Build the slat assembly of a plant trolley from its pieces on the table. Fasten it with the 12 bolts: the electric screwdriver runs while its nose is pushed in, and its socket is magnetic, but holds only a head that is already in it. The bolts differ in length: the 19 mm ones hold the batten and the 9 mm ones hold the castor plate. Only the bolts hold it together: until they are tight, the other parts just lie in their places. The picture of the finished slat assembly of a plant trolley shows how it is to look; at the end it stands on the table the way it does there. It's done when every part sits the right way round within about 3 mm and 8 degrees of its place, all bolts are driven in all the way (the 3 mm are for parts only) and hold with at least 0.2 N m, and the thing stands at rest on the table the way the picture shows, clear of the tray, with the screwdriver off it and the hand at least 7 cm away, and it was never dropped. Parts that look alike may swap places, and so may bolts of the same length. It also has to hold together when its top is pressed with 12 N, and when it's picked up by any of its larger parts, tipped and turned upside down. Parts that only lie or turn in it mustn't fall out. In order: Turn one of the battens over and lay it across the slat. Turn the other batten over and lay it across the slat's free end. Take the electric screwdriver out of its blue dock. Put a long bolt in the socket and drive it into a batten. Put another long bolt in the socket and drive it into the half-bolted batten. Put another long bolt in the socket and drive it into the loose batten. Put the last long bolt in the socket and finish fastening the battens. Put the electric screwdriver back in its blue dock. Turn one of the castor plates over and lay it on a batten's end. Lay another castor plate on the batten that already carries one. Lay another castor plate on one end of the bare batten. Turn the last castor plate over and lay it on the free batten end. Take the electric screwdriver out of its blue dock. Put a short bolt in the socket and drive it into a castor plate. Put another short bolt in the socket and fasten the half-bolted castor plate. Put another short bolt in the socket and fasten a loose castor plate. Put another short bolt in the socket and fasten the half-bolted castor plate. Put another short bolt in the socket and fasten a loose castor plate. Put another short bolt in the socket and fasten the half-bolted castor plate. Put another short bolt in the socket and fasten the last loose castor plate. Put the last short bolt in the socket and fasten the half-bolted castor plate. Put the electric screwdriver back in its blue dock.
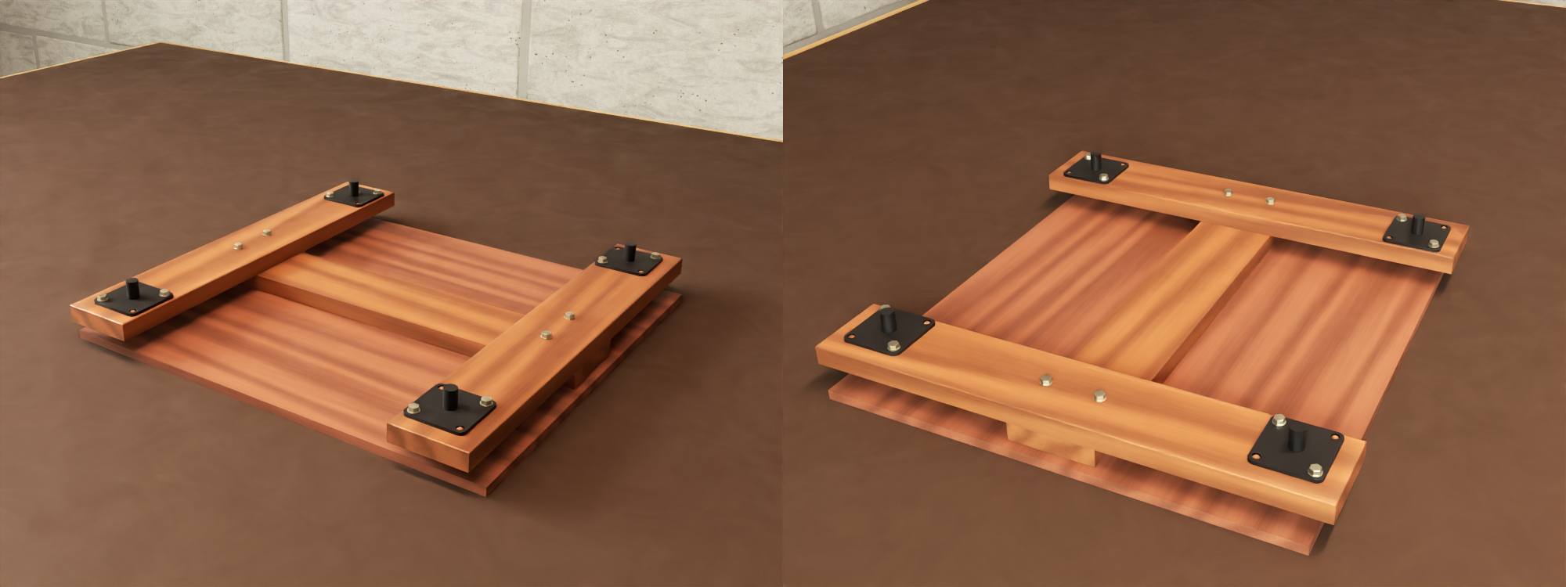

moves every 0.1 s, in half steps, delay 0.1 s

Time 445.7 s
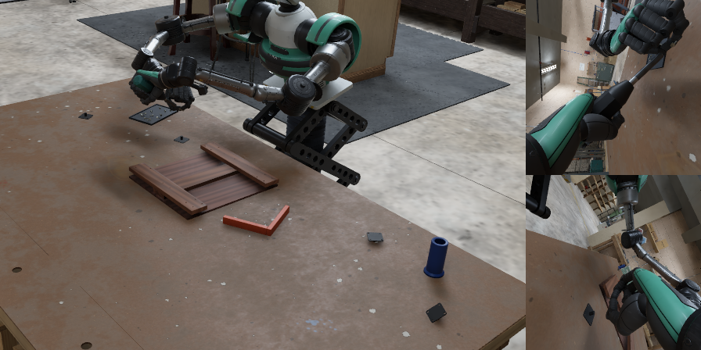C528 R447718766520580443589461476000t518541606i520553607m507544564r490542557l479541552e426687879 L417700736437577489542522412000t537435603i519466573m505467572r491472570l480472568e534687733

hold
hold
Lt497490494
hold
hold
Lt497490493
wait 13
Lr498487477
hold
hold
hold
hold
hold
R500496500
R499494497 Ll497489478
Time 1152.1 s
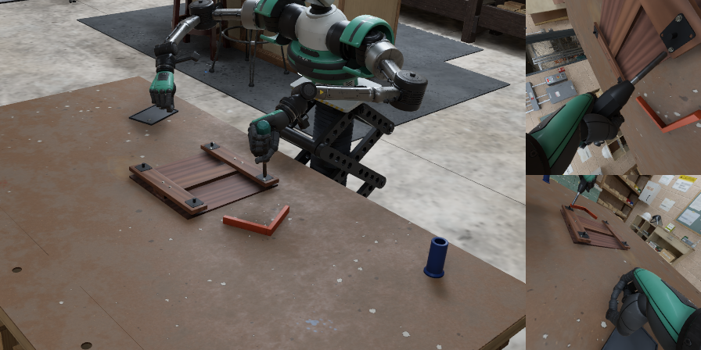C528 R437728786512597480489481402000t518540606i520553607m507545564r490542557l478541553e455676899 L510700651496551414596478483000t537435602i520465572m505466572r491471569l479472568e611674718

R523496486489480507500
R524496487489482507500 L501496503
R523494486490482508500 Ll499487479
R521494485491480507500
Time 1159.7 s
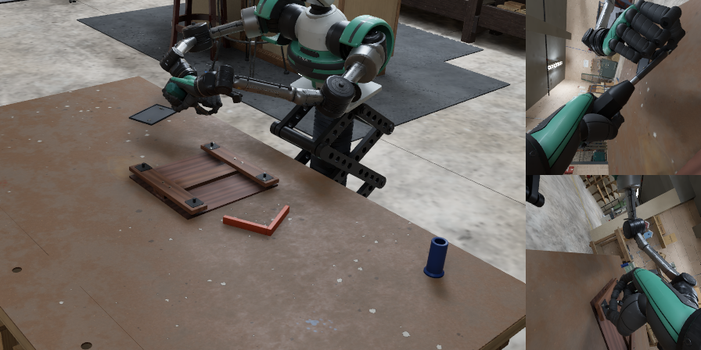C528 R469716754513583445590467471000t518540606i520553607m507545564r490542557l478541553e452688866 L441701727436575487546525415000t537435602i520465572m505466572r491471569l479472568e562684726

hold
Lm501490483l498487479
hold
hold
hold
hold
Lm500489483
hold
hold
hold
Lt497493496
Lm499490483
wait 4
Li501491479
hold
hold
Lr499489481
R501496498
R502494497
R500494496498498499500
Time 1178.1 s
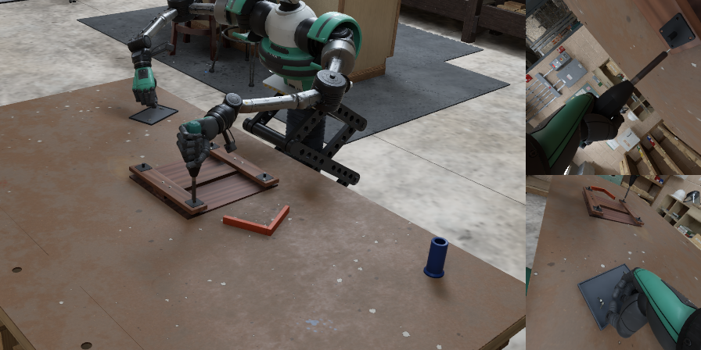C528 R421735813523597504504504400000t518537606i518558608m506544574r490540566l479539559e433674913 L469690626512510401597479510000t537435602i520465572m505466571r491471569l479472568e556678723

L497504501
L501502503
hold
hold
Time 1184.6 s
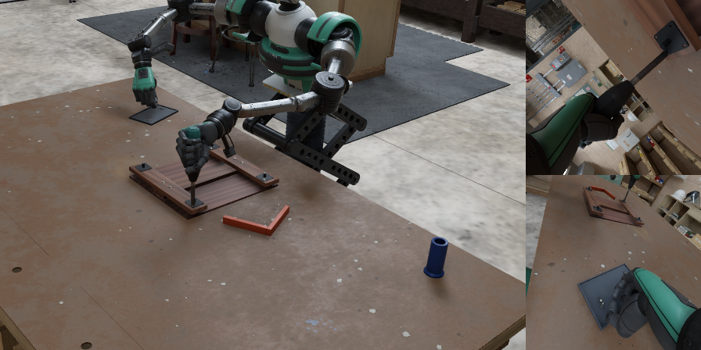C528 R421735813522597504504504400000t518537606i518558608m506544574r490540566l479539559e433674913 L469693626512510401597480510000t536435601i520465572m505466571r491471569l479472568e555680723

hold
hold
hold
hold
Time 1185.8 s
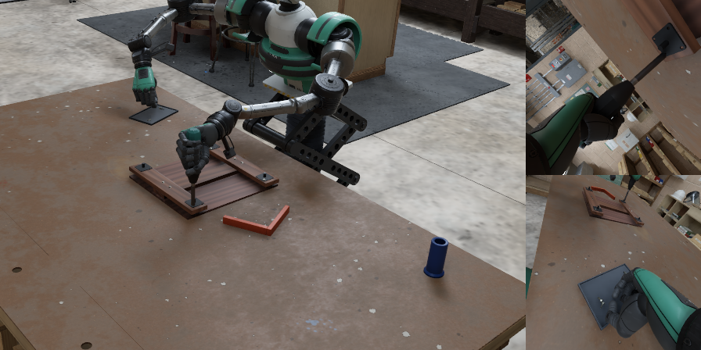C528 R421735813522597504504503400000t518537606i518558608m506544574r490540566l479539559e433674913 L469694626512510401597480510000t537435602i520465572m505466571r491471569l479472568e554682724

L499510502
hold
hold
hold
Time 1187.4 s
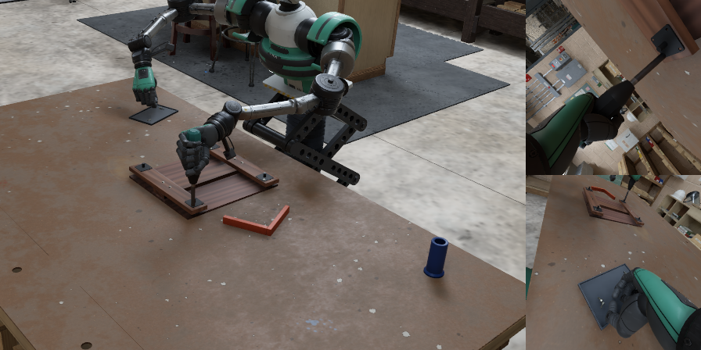C528 R421735813522597504504503400000t518537606i518558608m506544574r490540566l479539559e433674913 L469695626512510401597480510000t536434601i520465572m506466572r491471569l479472568e554682724

hold
Lt497494497
L499510502m499489483
hold
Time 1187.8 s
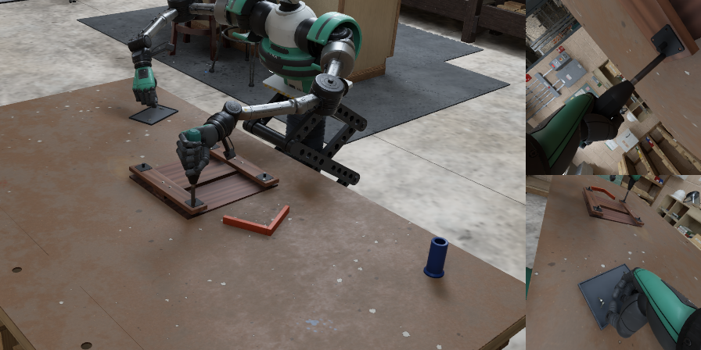C528 R421735813522597504504503400000t518537606i518558608m506544574r490540566l479539559e433674913 L469695626512510401598480510000t536434601i520465572m506466572r491471569l479472568e554682724

hold
L499512502
hold
hold
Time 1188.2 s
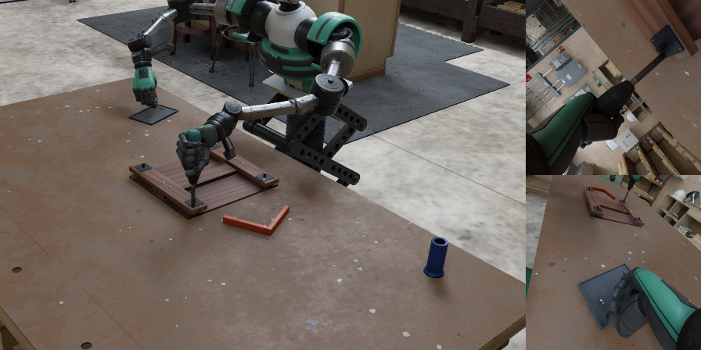C528 R421735813522597504504503400000t518537606i518558608m506544574r490540566l479539559e433674913 L469695626512510401597480510000t536435602i520465572m505466571r491471569l479472567e554682724

hold
L499510502m500489483
hold
L499512502t498494497
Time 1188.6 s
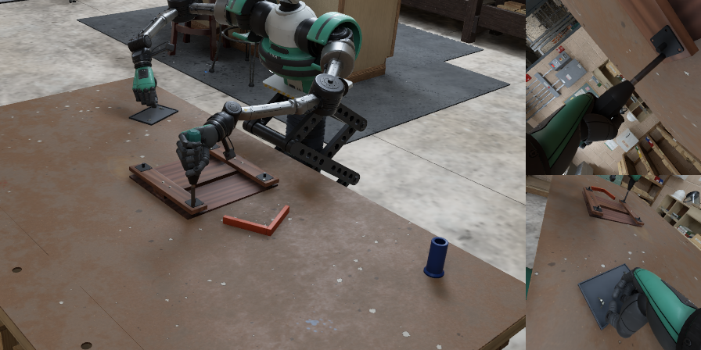C528 R421735813522597504504503400000t518537606i518558608m506544574r490540566l479539559e433674913 L469695626512510401597480510000t536435602i520465572m505466572r491471569l479472567e554682724

hold
R499496497
R498480496
R495462497502502501500
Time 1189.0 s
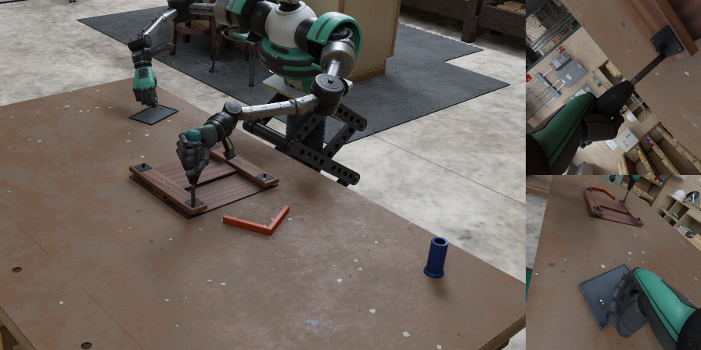C528 R421734813522597504504503400000t518537606i518558608m506544574r490540566l479539559e433674913 L469695626512510401598480510000t537435602i520465572m505466571r491471569l479472567e554682724

R485458493501518505500
R478464487503534511500
R471468483503542514500 Lt497493496
R466470482502546515500 Lm501489483
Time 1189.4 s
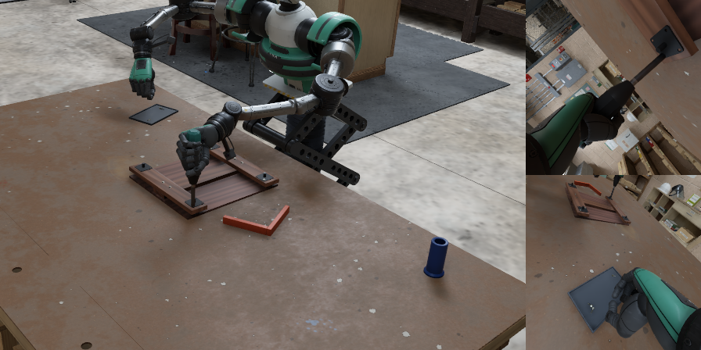C528 R417726811518598502488505401000t518537606i518558608m506544574r490540566l479539559e434672914 L469695626512510401598480510000t537435602i520465572m505466571r491471569l479472567e554682724

R466474482502548515500e498486496
R468476483502546515500
R467476480502544515500
R469478481502542515500
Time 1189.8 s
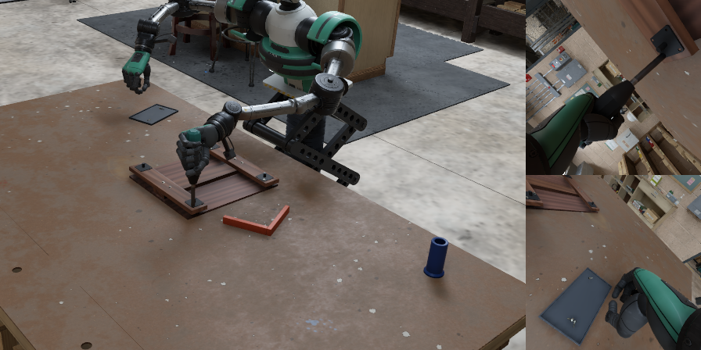C528 R411721808509600500459503409000t518537606i518558608m506544574r490540566l479539559e433670913 L469695626512510401598480510000t537435602i520465572m506466571r491471569l479472567e554682724

R477482484502532513500 Lm500489483
R486490489502522508500
R491496495501512503500
hold
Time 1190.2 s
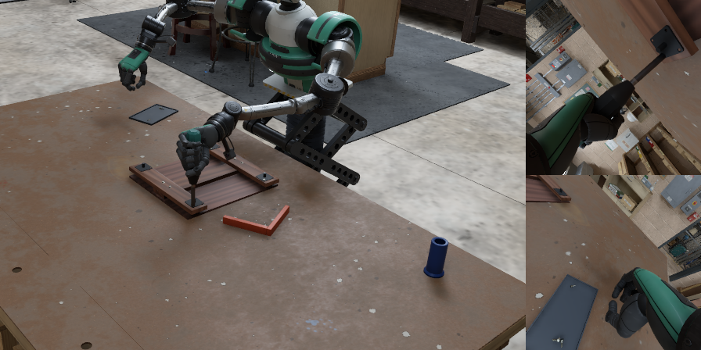C528 R405717805500600500437500422000t518537606i518558608m506544574r490540566l479539559e431670909 L469695626512510401598480510000t537435602i520465572m506466571r491471569l479472567e554682724

Lt497493495
hold
hold
hold
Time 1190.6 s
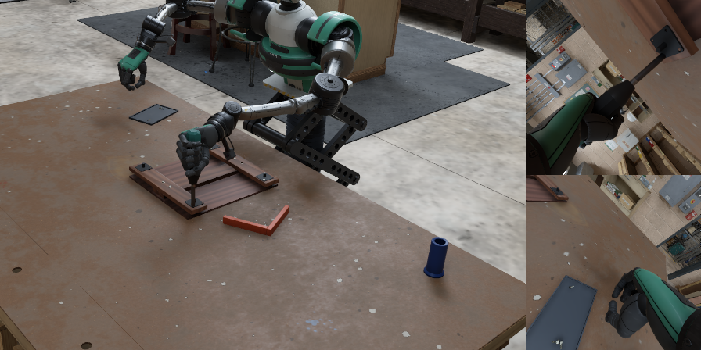C528 R405717805500600500437500422000t518537606i518558608m506544574r490540566l479539559e431670909 L469695626512510401597480510000t536434601i520465572m506466571r491471569l479472567e554682724

hold
hold
Lm499489483l498487480
Lt498494497
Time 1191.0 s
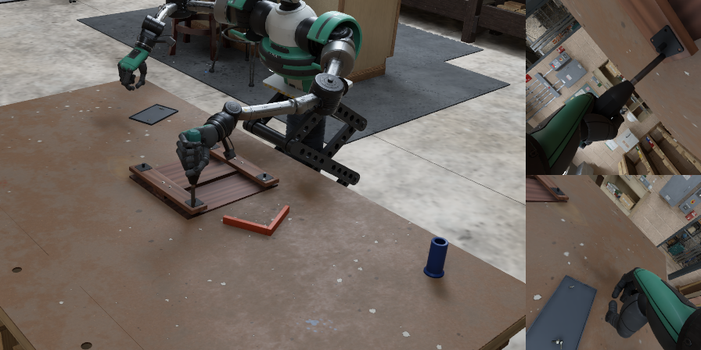C528 R405717805500600500437500422000t518537606i518558608m506544574r490540566l479539559e431670909 L469695626512510401598480510000t536434601i520465572m506466571r491471569l479472567e554682724

hold
hold
hold
hold
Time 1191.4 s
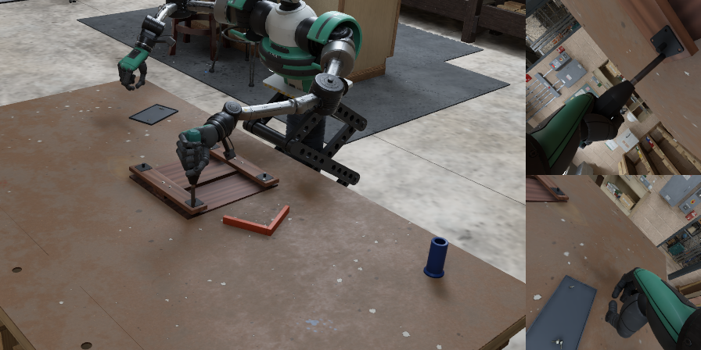C528 R405717805500600500437500422000t518537606i518558608m506544574r490540566l479539559e431670909 L469695626512510401598480510000t537435602i520465572m505466572r491471569l479472567e554682724

hold
Lm500489483
hold
hold
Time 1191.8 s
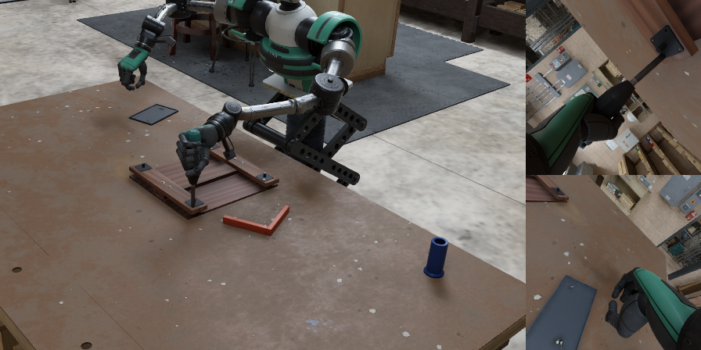C528 R405717805500600500437500422000t518537606i518558608m506544574r490540566l479539559e431670909 L469695626512510401598480510000t537435602i520465572m505466572r491471569l479472567e554682724

Li503492480
hold
hold
Ll499487480
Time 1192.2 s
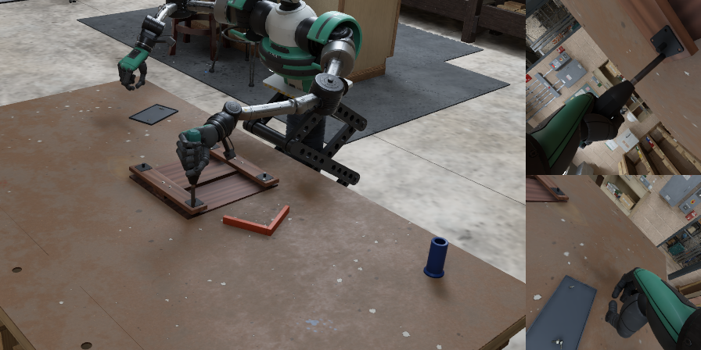C528 R405717805500600500437500422000t518537606i518558608m506544574r490540566l479539559e431670909 L469695626512510401598480510000t537435602i520465572m505466572r491471569l479472567e554682724

hold
Lm501489483
Li502491480
Ll498487480
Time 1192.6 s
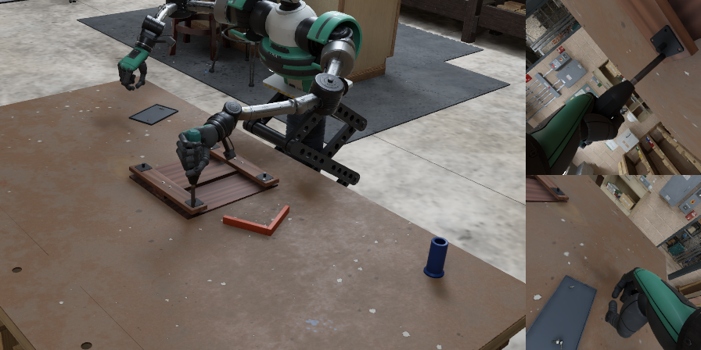C528 R405717805500600500437500422000t518537606i518558608m506544574r490540566l479539559e431670909 L469695626512510401597480510000t537435602i520465572m506466571r491471569l479472568e554682724

hold
hold
hold
Lt497493496m500489483
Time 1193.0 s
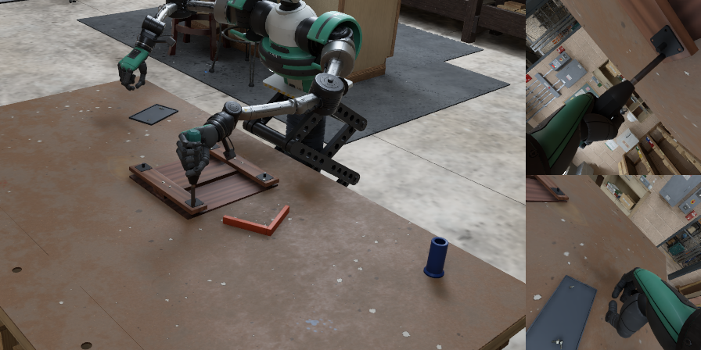C528 R405717805500600500437500422000t518537606i518558608m506544574r490540566l479539559e431670909 L469695626512510401597480510000t537435602i520465572m506466571r491471569l479472567e554682724

hold
hold
Li501491480
hold
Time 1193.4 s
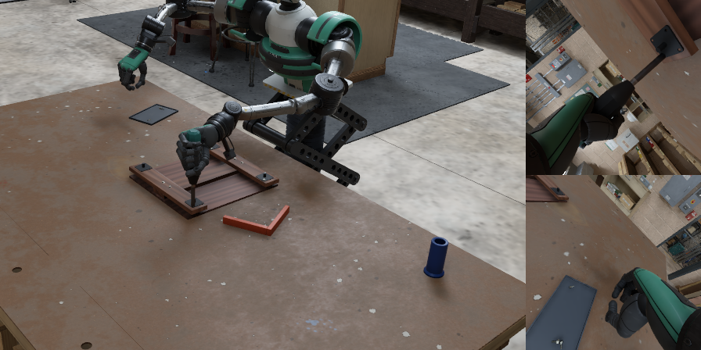C528 R405717805500600500437500422000t518537606i518558608m506544574r490540566l479539559e431670909 L469695626512510401598480510000t537435602i520465572m506466571r491471569l479472567e554682724

Lm499489483
hold
Lt497493496
hold
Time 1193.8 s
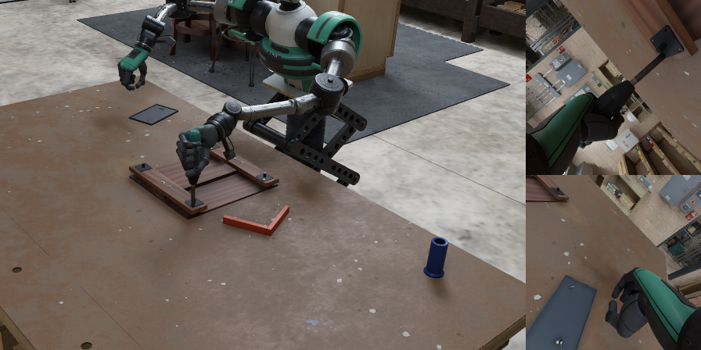C528 R405717805500600500437500422000t518537606i518558608m506544574r490540566l479539559e431670909 L469695626512510401598480510000t537435602i519465572m505466572r491471569l479472567e554682724

hold
hold
hold
hold
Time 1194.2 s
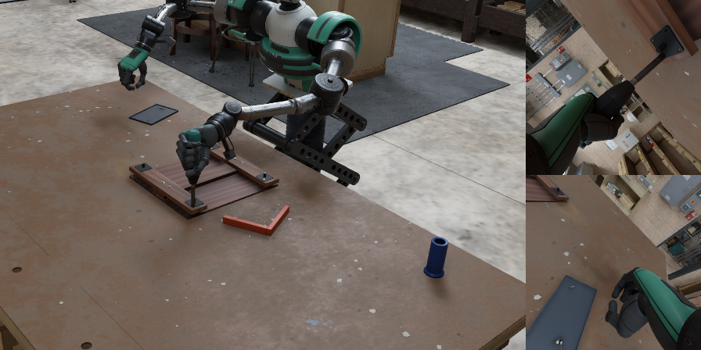C528 R405717805500600500437500422000t518537606i518558608m506544574r490540566l479539559e431670909 L469695626512510401598480510000t536435602i519465572m505466572r491471569l479472567e554682724

Li502492480m500490483
hold
hold
hold
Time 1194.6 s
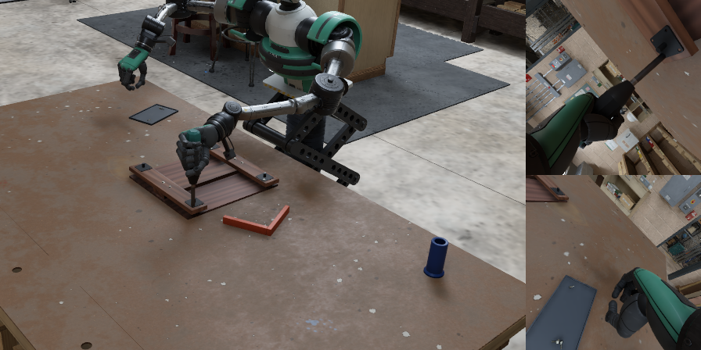C528 R405717805500600500437500422000t518537606i518558608m506544574r490540566l479539559e431670909 L469695626512510401598480510000t536435602i520465572m505466572r491471569l479472567e554682724

hold
hold
Lm501490483
hold
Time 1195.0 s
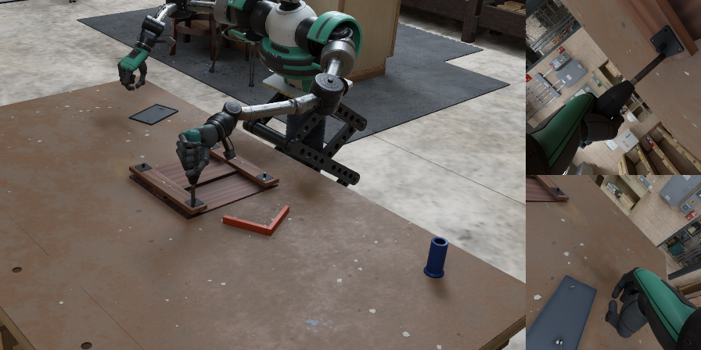C528 R405717805500600500437500422000t518537606i518558608m506544574r490540566l479539559e431670909 L469695626512510401598480510000t536435602i520465572m505466572r491471569l479472567e554682724

hold
hold
hold
hold
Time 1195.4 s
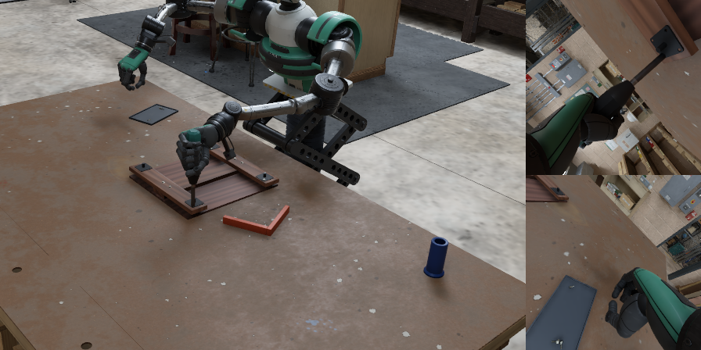C528 R405717805500600500437500422000t518537606i518558608m506544574r490540566l479539559e431670909 L469695626512510401598480510000t536435602i520465572m506466571r491471569l479472568e554682724

hold
hold
Lm500490483
hold
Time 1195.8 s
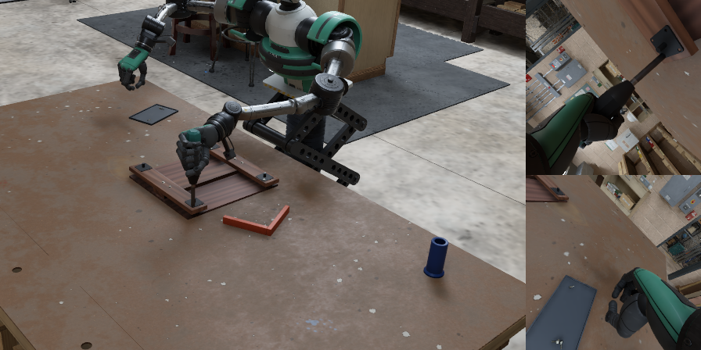C528 R405717805500600500437500422000t518537606i518558608m506544574r490540566l479539559e431670909 L469695626512510401598480510000t536435602i520465572m506466571r491471569l479472568e554682724

hold
hold
hold
hold
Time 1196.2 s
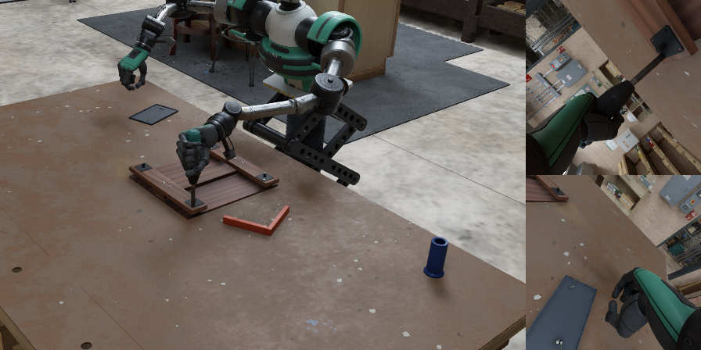C528 R405717805500600500437500422000t518537606i518558608m506544574r490540566l479539559e431670909 L469695626512510401598480510000t536435602i520465572m506466571r491471569l479472568e554682724

hold
hold
hold
hold
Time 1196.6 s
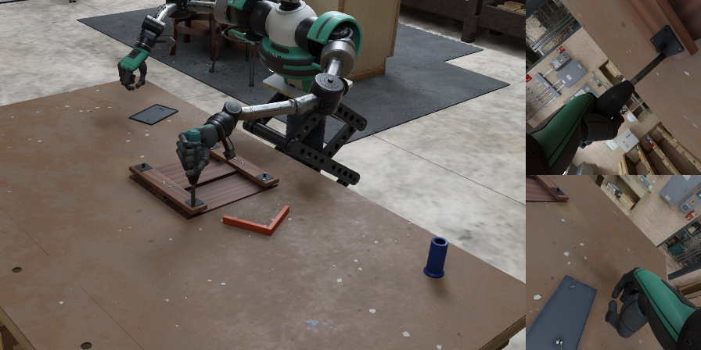C528 R405717805500600500437500422000t518537606i518558608m506544574r490540566l479539559e431670909 L469695626512510401598480510000t536435602i520465572m506466571r491471569l479472568e554682724

Lm499490483
hold
hold
Li503492480
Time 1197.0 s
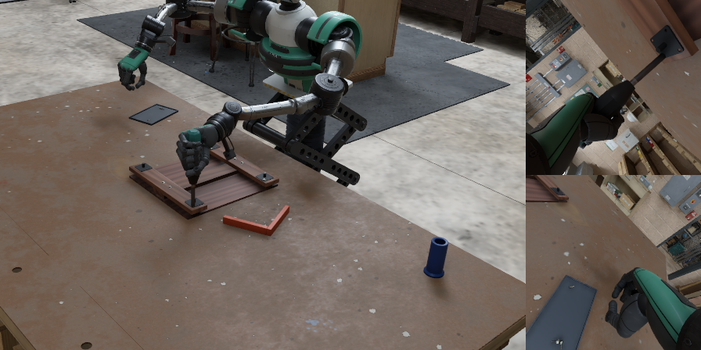C528 R405717805500600500437500422000t518537606i518558608m506544574r490540566l479539559e431670909 L469695626512510401598480510000t536435602i520465572m505466572r491471569l479472567e554682724

hold
hold
Lm500490483
hold
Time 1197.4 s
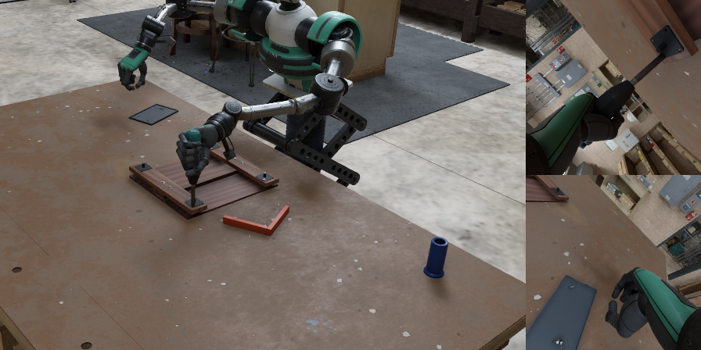C528 R405717805500600500437500422000t518537606i518558608m506544574r490540566l479539559e431670909 L469695626512510401598480510000t537435602i520465572m505466572r491471569l479472567e554682724

hold
Li502492480
hold
hold
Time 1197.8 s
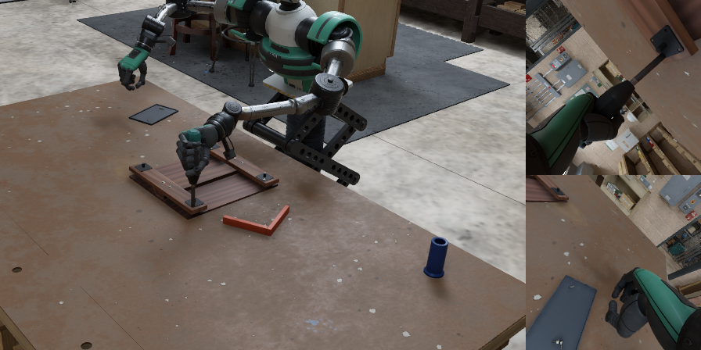C528 R405717805500600500437500422000t518537606i518558608m506544574r490540566l479539559e431670909 L469695626512510401598480510000t537435602i520465572m505466571r491471569l479472567e554682724

hold
hold
hold
Lm501490483
